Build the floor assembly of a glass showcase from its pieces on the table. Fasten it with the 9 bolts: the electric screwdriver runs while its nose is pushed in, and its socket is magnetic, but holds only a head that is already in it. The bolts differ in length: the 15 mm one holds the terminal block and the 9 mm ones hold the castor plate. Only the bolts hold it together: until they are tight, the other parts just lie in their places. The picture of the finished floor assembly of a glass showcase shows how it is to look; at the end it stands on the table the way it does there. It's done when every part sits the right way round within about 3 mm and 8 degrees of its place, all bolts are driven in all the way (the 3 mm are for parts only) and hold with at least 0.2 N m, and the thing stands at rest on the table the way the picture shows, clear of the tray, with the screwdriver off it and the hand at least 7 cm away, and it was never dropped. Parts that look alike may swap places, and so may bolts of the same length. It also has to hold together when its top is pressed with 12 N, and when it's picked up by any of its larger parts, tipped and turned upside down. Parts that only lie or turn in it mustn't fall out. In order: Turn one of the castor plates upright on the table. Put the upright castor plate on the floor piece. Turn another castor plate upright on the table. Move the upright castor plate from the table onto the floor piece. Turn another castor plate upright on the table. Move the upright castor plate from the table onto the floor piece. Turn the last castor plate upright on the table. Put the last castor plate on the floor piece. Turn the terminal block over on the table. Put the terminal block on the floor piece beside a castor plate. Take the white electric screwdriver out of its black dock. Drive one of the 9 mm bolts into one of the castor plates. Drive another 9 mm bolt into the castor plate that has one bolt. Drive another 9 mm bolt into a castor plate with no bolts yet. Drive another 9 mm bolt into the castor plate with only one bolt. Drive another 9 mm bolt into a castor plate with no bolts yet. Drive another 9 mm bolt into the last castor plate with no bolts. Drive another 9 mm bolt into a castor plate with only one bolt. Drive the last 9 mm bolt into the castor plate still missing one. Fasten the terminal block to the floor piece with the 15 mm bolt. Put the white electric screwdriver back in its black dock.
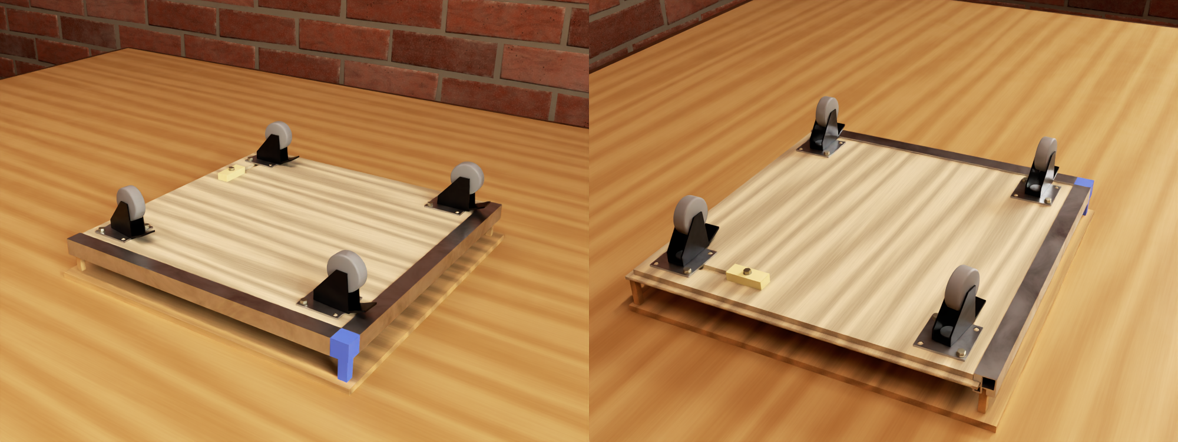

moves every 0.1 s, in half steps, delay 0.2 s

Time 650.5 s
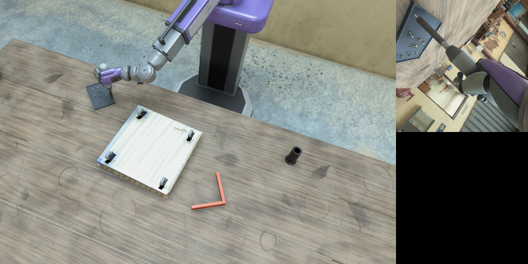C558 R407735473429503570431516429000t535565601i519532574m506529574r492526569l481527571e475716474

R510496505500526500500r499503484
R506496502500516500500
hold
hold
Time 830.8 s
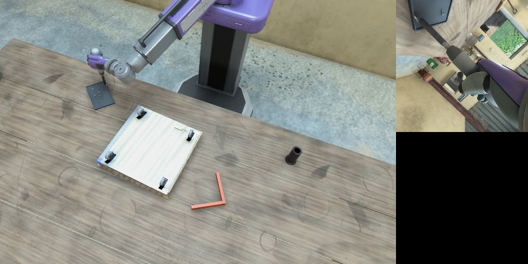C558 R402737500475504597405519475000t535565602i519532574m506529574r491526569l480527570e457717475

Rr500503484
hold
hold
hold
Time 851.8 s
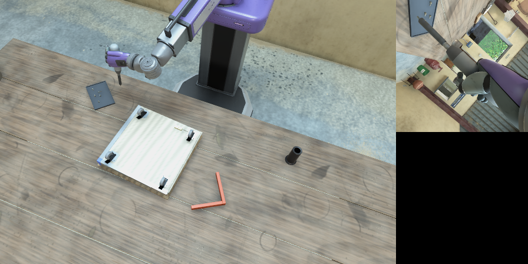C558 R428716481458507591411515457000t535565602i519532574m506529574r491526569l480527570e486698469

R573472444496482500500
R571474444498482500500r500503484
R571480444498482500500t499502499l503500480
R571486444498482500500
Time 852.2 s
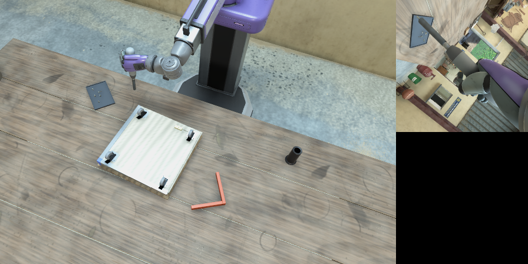C558 R444710468446508583418514445000t535565602i519532574m506529574r492526569l480527570e503693465

R571490444498482500500
R573490442500482500500
R573494438500482498500
R572496434500484498500
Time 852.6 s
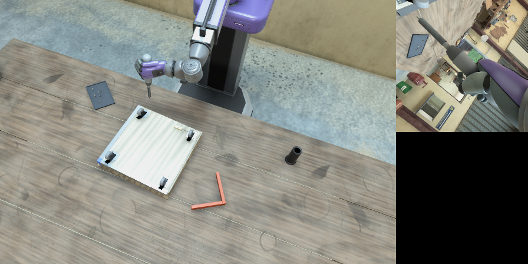C558 R459708456434508575426513434000t535565602i519532574m506529574r492526569l481527570e518691460

R574500434500484498500
R578502436500484498500
R574504436500484498500l502499480
R570506432502484498500r499503484
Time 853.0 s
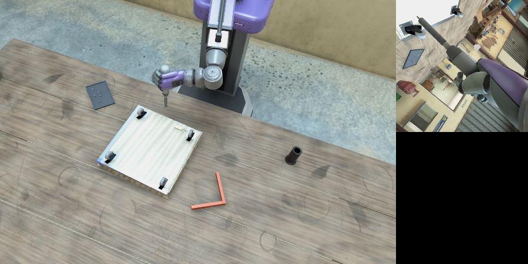C558 R475708441426507566435514426000t535565602i519532574m506529574r492526569l481527570e532691453

R572512432502484498500
R576518434502486498500
R572524438504488498500
R563528443504488498500
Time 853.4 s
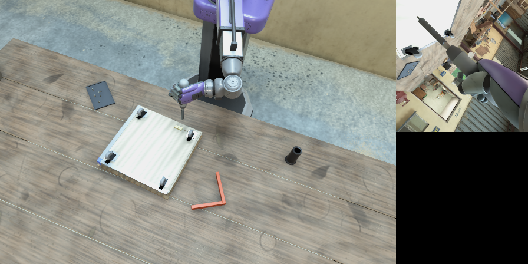C558 R491711426419506558444516419000t535565602i519532574m506529574r492526569l480527570e546694444

R541534461502492498500
R520540480500496498500
R501542494500498498500
R494538501
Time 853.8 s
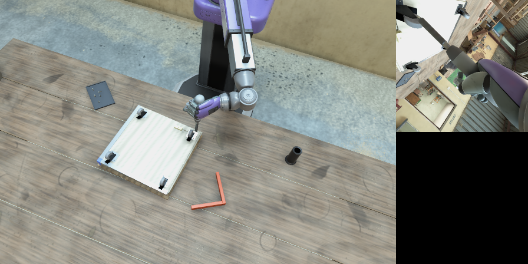C558 R501718417415504553449519416000t535565602i519532574m506529574r492526569l480527570e554701437

R492530503
R494522501
hold
R498502502
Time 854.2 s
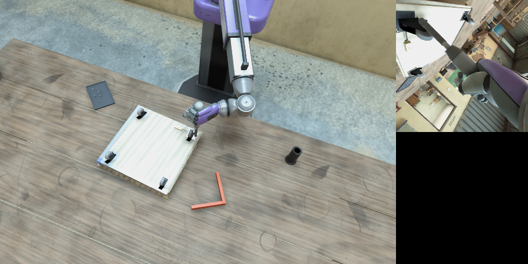C558 R500725416415504553449519416000t535565602i519532574m506529574r492526569l480527570e554707437

hold
hold
hold
Rl503500480
hold
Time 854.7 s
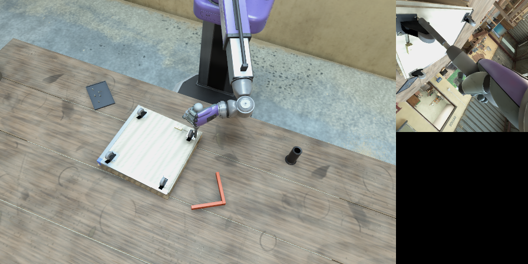C558 R500726416415504553449519416000t535565602i519532574m506529574r492526569l481527570e553707437

hold
hold
hold
hold
hold
Rl502499480
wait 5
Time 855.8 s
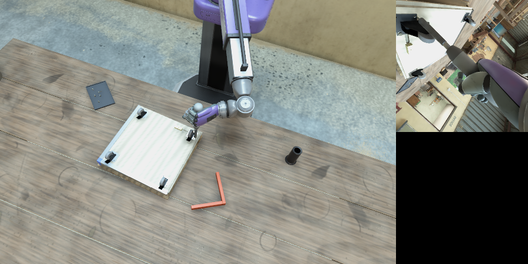C558 R500726416415504553449519416000t535565602i519532574m506529574r492526569l480527570e553707437

hold
hold
hold
Rr500503484
hold
Rl503500480
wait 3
Rt499503499
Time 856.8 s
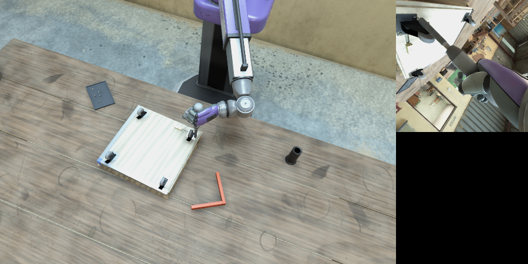C558 R500726416415504553449519416000t535565602i519532574m506529574r492526569l481527570e553707437

hold
hold
Rl502499480
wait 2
Rr499503484
Rt499502498
hold
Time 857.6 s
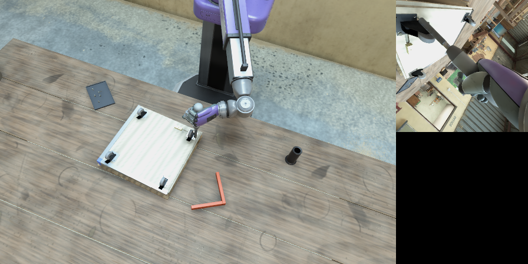C558 R500726416415504553449519416000t535566602i519532575m506529574r492526569l480527570e553707437

hold
R494500503t499502499
R487506507
R489506507
R496502504
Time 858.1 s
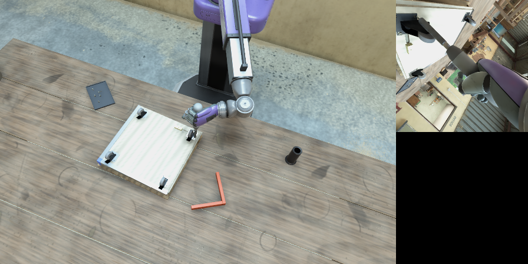C558 R498727417415504553449519416000t535566601i519532574m506529574r492526569l480527570e552708437

R500500500
R500500500
hold
hold
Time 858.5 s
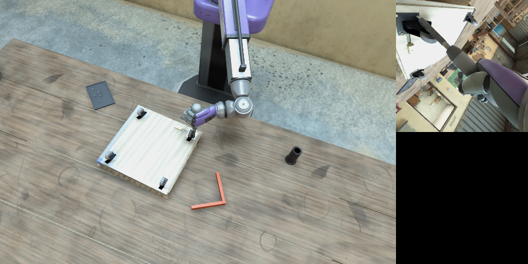C558 R498728417415504553449519416000t535566601i519532574m506529574r492526569l480527570e552709437

Rt499501500
R498496504
R498496502
R498498500
hold
R500498502
Rt498502499
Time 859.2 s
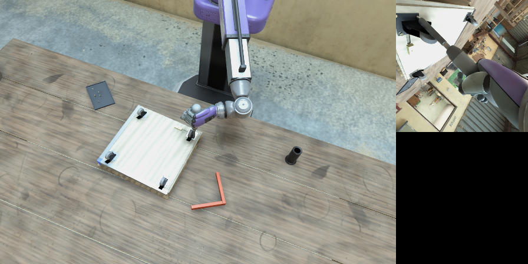C558 R498728417415504553449519416000t536565602i519532574m506529574r492526569l480527570e552709437

hold
Rl503500480
R500498502
hold
R500496504
R498498504
R496498502
hold
R500498502t499502498l502499481
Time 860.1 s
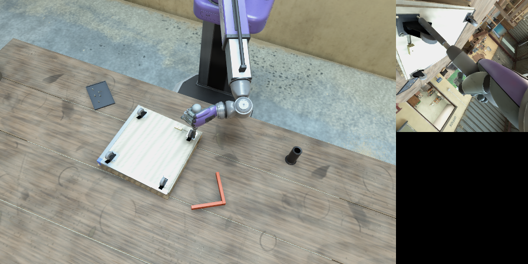C558 R498728417415504553449519416000t535565602i519532574m506529574r492526569l481527570e552709437

hold
R500500502
Rt499502499
hold
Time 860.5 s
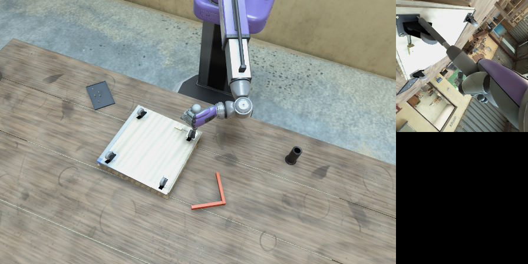C558 R498728417415504553449519416000t535565601i519532574m506529574r492526569l480527570e552709437

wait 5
Rt499502500
hold
R498498502
R498500504
R498504504
R500506502t499503498l503500480
R500504500
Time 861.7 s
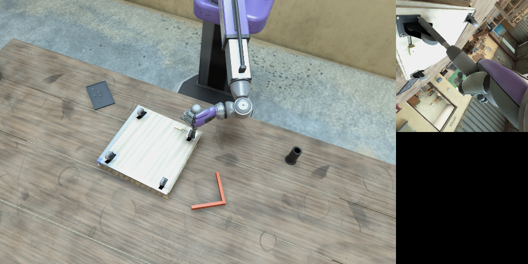C558 R498729417415504553449519416000t535565602i519532575m506529574r492526569l480527570e552710437

R500506502
R500506502
R498506500
R498508500r500503484l502500481
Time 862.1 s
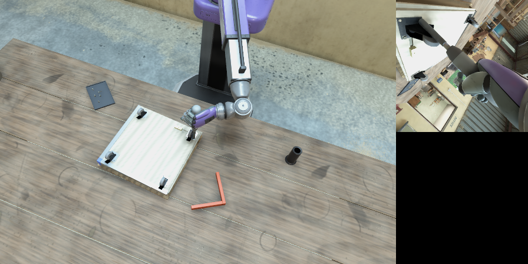C558 R498730417415505553449519416000t535565602i519532575m506529574r491526569l480527570e552711437

hold
R500506502
R500506502
R498506502
